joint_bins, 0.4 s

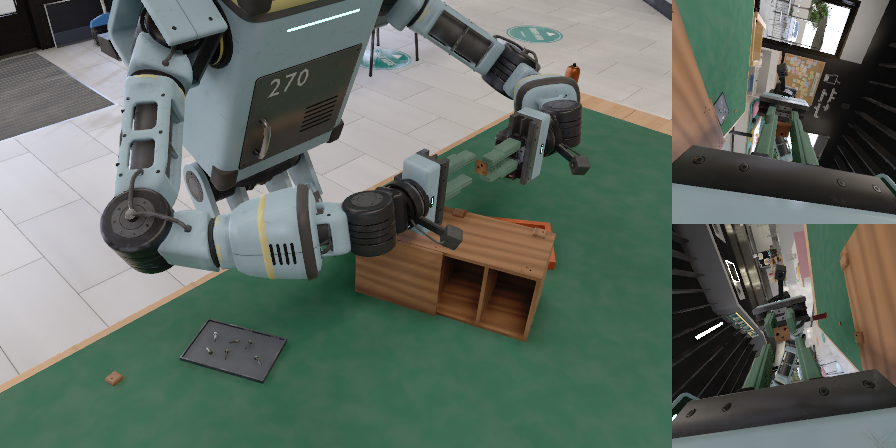R joints 71 40 -59 100 143 -41 10, 487 -22 274, 0 100 -1, 0 -1 -100, 32. L joints 72 36 -57 93 140 -45 10, 511 14 274, 0 -100 -1, -2 -1 100, 20. Torso joints 446. Base. Camera 945 -726 752, -59 56 -58, 69 72 -1

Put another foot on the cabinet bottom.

121 169 133 146 121 110 132 112 150 136 111 143 69 125 99 24 128 128 128 128
